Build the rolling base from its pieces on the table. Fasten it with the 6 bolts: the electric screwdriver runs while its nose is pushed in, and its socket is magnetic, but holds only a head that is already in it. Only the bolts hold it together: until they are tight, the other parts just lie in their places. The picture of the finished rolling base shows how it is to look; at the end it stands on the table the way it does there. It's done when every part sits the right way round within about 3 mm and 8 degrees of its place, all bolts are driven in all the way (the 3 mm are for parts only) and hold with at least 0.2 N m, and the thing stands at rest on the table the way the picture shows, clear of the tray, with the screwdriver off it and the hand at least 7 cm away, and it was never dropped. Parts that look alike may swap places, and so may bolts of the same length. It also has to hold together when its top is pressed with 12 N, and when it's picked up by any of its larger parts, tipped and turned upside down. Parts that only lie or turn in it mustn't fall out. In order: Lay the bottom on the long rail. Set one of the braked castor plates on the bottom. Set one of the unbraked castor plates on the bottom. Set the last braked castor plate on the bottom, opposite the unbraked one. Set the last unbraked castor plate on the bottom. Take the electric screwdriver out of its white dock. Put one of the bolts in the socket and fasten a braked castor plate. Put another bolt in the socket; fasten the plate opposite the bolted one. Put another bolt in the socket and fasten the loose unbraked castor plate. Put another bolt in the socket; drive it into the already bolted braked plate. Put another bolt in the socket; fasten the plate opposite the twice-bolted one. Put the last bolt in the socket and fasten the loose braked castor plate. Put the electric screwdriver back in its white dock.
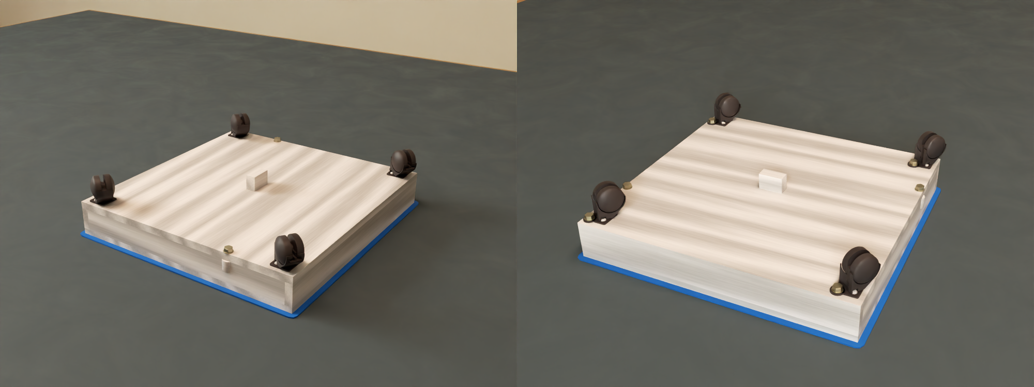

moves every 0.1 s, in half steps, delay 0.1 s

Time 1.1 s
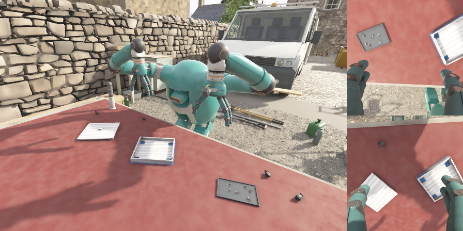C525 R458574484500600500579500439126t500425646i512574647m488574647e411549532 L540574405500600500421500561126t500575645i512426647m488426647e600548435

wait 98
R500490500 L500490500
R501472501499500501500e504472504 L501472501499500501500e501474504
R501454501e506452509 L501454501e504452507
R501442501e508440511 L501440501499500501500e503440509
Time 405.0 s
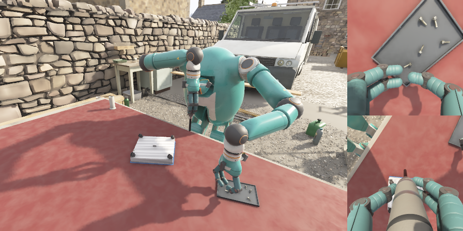C525 R524580437500600498510498400024t500479645i512521647m488520647e469536487 L554632371500600500544500410008t500513629i512488631m488488631e618567409

R500498500
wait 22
L500502500
L501512499500498500500
L501520499500496500500
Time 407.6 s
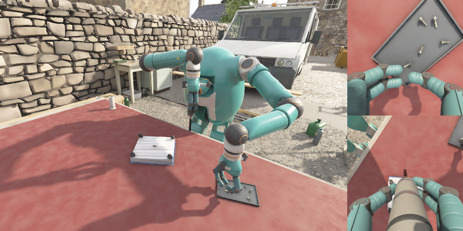C525 R524580437500600498509498400024t500479645i512521647m488520647e469536487 L554633371500600500545500411008t500513629i512488631m488488631e618567409

L501520499500494500500
L501518499
L500516500
L500512500
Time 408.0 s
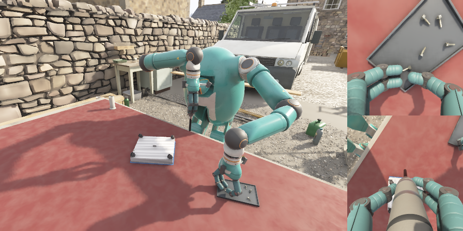C525 R524580437500600498509498400024t500479645i512521647m488520647e469536487 L554637370500600500547500412008t500513629i512488631m488488631e617569409

L500506500
L500504500
L500504500
Lt500495500i500505500m500505500
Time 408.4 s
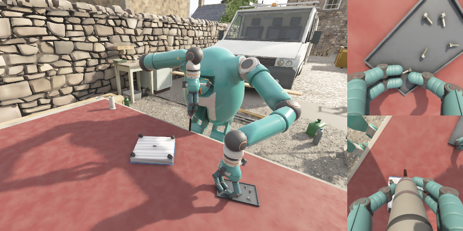C525 R524580437500600498509498400024t500479645i512521647m488520647e469536487 L554638370500600500547500412007t500513629i512488631m488489630e617569410

hold
L500502500t500495500i500505500
Lt500496500i500505500m500505500
Lt500501500i500501500m500501500
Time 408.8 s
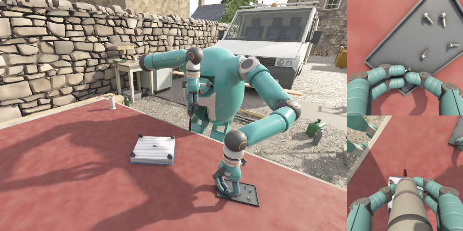C525 R524580437500600498509498400024t500479645i512521647m488520647e469536487 L554638371500600500547500412000t500508629i512493630m488493630e617569410

Lt500496497i500504498m500504498
Lt500492494i500507496m500507496
Lt500489493i500509495m500509495
Lt500493496i500506497m500506497
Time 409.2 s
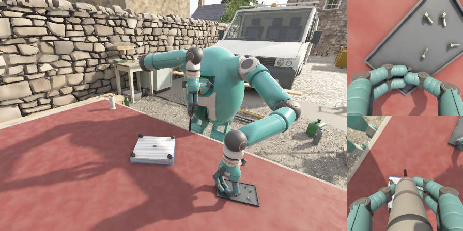C525 R524580437500600498509498400024t500479645i512521647m488520647e469536487 L554638371500600500547500412000t500505628i512496629m488497628e617569410

L500500500t500492495i500507496m500506497
L500496500
L500490500t500491494i500508496m500506497
L499480499
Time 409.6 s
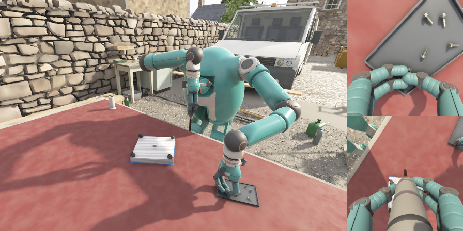C525 R524580437500600498509498400024t500479645i512521647m488520647e469536487 L554638371500600500547500412000t500505628i512496629m488498628e617569409

L500472500
L500474500
L500480500t500492495
hold
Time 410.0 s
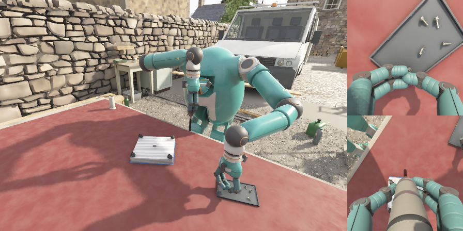C525 R524580437500600498509498400024t500479645i512521647m488520647e469536487 L554633370500600500547500412000t500504628i512496629m488498629e618567409

Li500508496
Lm500505497
Lt500493495i500507496
Li500507497m500505498
hold
Lt500493496
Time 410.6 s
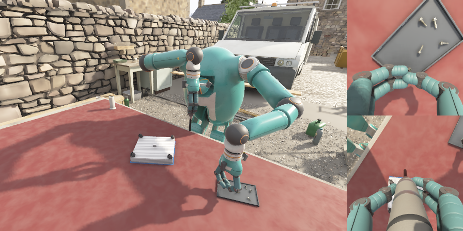C525 R524580437500600498509498400024t500479645i512521647m488520647e469536487 L554632370500600500547500412000t500504629i512496630m488498629e618566409

Lt500495496i500505497m500503498
Lt500495497i500504497m500502498
Li500504498m500502499
Lm500503498
Li500505497
hold
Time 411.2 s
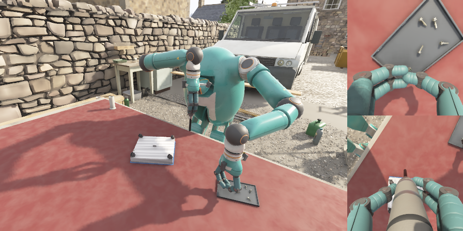C525 R524580437500600498509498400024t500479645i512521647m488520647e469536487 L554632370500600500547500412000t500504629i512496630m488497630e618566409

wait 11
L501498501
L500498506501506504500
L497496511501514507500
L493494521501526516500
L490492532500538523500
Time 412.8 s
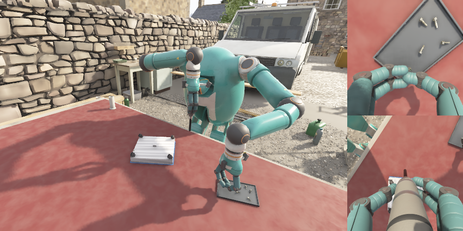C525 R524580437500600498509498400024t500479645i512521647m488520647e469536487 L554631372496600501540502409000t500504629i512496630m488497630e621566409

L489490541500550528500
L486490546495556532500
L485490548492558535500
L484490549489558535500
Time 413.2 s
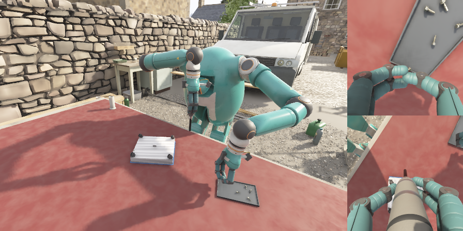C525 R524580437500600498509498400024t500479645i512521647m488520647e469536487 L550629383473596504497504400000t500504629i512496630m488497630e633566413

L484490549485556537500
L485492551482556539500
L486490549480554539500
Rt500521491 L486490549474552539500i500504498
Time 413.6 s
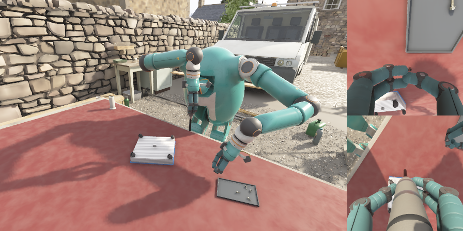C525 R524580437500600498509498400024t500479645i512521647m488520647e469536487 L546627392452587508462488408000t500504629i512496630m488497630e644567418

L486490549471550539500
L485492551468548539500
L484490549465544542500
L484492549462542542500
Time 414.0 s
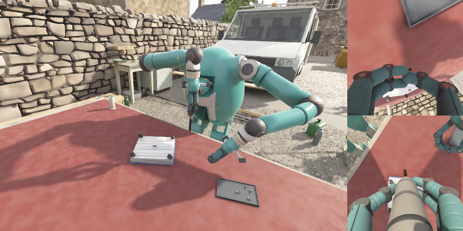C525 R524580437500600498509498400024t500479645i512521647m488520647e469536487 L542624404430570511440450437000t500504629i512496630m488497630e652571425

L485492551460540542500m500503498
L485492551457536542500
L484492549455534543500
L482492551453530543500
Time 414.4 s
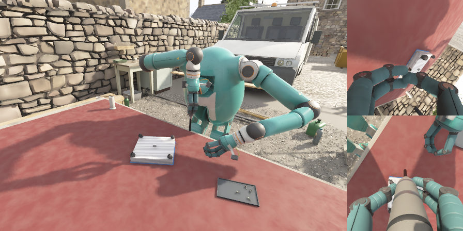C525 R524580437500600498509498400024t500479645i512521647m488520647e469536487 L539622414416553514446422469000t500504629i512496630m488497630e657582436

L482494551450526543500
L482492551450522543500
L481492552448520544500
L481492552447516543500
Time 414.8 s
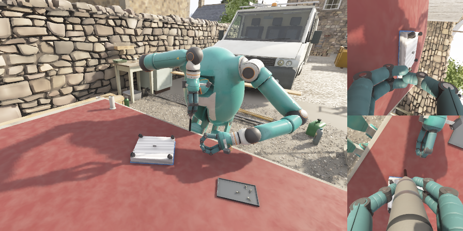C525 R524580437500600498509498400024t500479645i512521647m488520647e469536487 L535620425406529515472404510000t500504629i512497630m488497630e655599452

L482492551447510543500t500496497
L479492548450508540500
L474496536461504532500
L470496526476502521500
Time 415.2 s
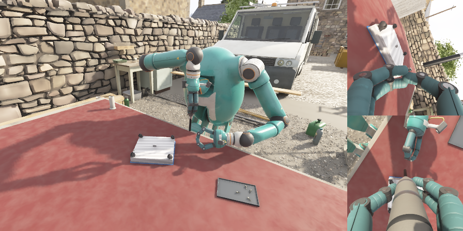C525 R524580437500600498509498400024t500479645i512521647m488520647e469536487 L530617435401505516503411546000t500504629i512497630m488497630e647612471

L473498515489502508500
L479500507
L487500501
L496500501500500500500
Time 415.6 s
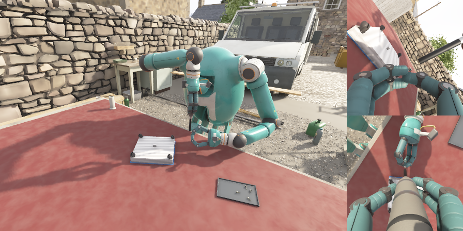C525 R524580437500600498509498400024t500479645i512521647m488520647e469536487 L525617438401500517509415552000t500504629i512497630m488497630e643615471

hold
hold
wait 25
R503504500500504500500
R507514502500512500500
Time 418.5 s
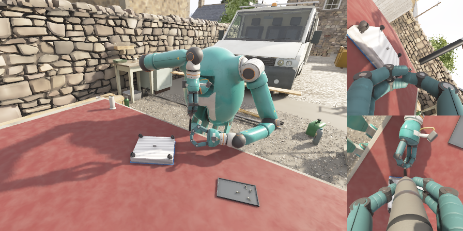C525 R524580437500600498508498400024t500479645i512521647m488520647e469536487 L524617438401500517509415552000t500504629i512497630m488497630e643615471

R507518502500518500500
R504514501500518500500
R501510501500518500500
R501506501500518500500
